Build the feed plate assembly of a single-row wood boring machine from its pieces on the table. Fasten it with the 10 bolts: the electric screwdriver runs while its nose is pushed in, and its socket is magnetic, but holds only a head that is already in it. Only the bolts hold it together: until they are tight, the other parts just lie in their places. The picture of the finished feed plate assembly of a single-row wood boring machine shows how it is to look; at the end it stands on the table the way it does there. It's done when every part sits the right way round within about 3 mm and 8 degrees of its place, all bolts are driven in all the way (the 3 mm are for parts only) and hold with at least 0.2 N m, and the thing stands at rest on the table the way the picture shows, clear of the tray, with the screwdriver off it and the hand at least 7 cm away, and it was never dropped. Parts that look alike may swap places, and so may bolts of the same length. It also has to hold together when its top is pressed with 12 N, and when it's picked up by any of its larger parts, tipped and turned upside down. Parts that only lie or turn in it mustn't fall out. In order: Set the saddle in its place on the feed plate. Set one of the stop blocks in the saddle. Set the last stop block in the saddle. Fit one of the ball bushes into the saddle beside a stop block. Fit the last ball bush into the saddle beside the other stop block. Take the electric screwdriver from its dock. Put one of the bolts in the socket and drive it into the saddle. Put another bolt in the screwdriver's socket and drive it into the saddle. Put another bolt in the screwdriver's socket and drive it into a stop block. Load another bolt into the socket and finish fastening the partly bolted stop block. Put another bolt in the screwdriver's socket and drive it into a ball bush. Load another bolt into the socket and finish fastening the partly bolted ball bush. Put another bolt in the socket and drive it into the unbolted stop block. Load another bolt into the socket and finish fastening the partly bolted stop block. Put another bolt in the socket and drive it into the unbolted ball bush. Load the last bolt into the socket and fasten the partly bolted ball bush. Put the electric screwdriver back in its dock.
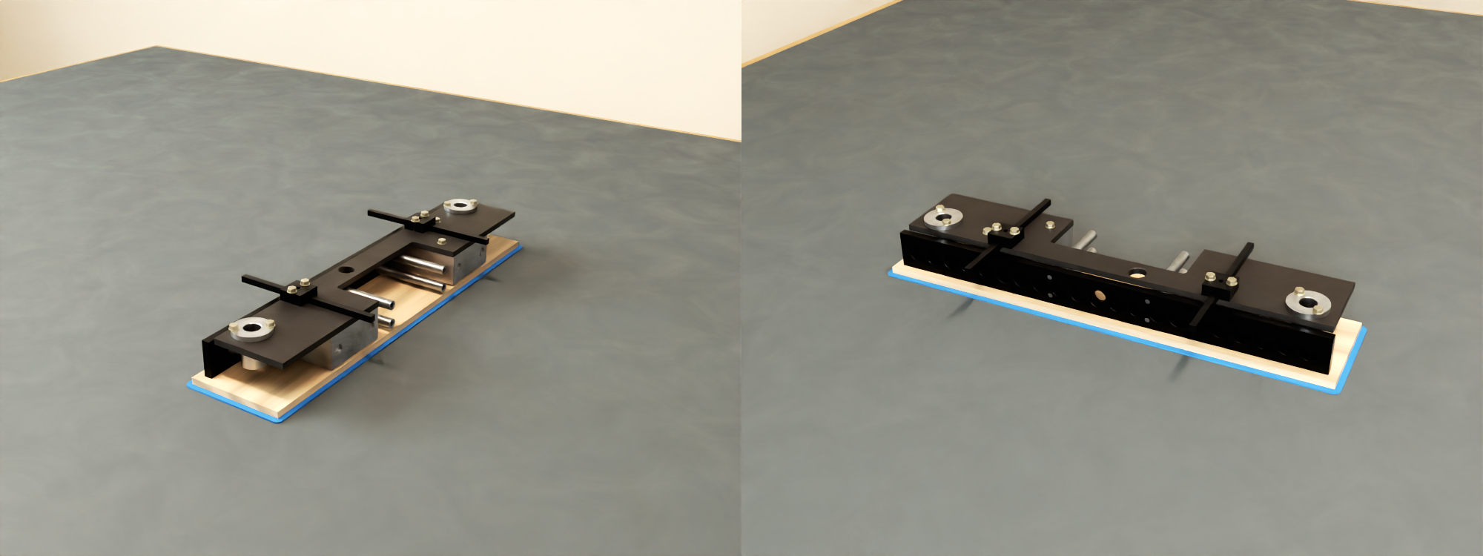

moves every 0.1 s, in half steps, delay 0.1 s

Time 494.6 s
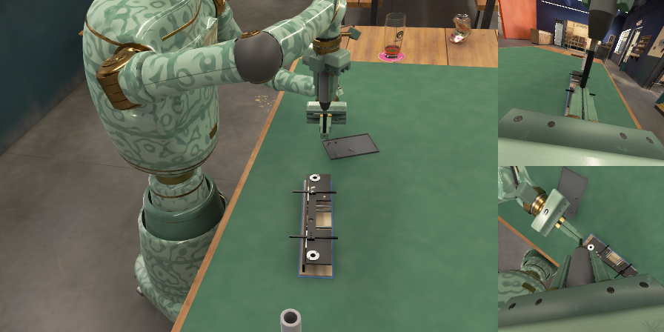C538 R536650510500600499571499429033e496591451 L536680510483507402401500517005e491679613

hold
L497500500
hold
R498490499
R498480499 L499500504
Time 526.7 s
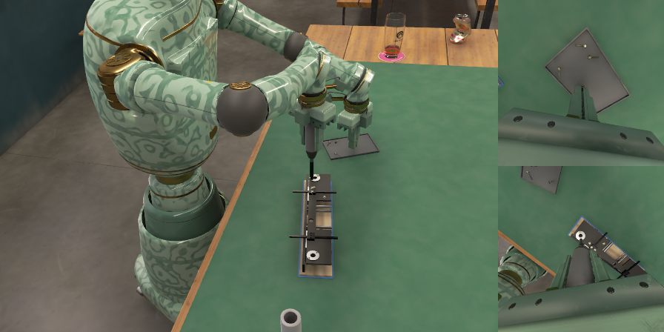C538 R526671491500600500571500430033e488603431 L560705532499600497564503577001e524653597

R513430516 L477470481467452515500
R521424522 L475478477461442520500
R524420527 L475480474459438526500
R523422532 L473480473459436531500
R523432535 L472478472458438536500
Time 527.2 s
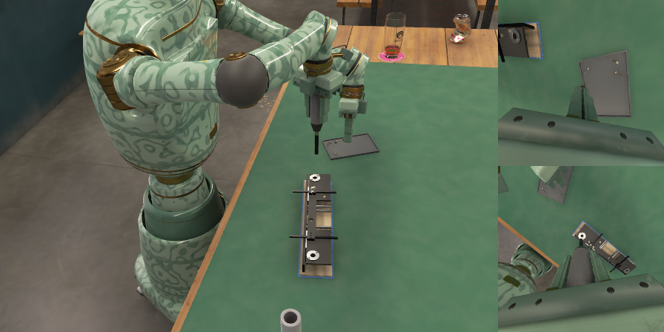C538 R530651496500600500571500429033e490590438 L554697526492592462516539591001e519658608

R521452538 L472478474459444541500
R518472541 L472478474459446547500e456540526
R514494543 L472476474460450552500
R511504540 L472476474462454556500
R507506529 L472476474463460561500
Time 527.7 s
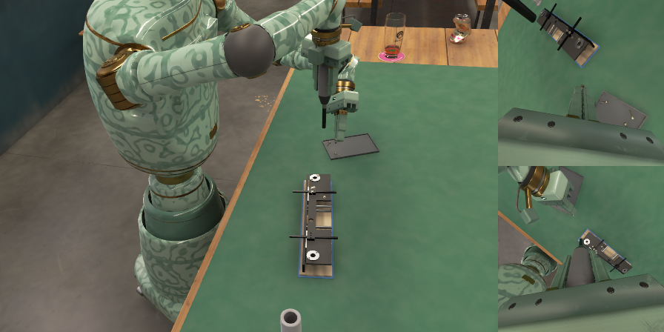C538 R536643507500600499571500430033e494586450 L546691519486566426449560562001e508667616

R503504518 L472474474464464563500
L472472477464468566500
R499498502 L472472480466474567500
L472474480466482567500e455534486
L477478481469486560500
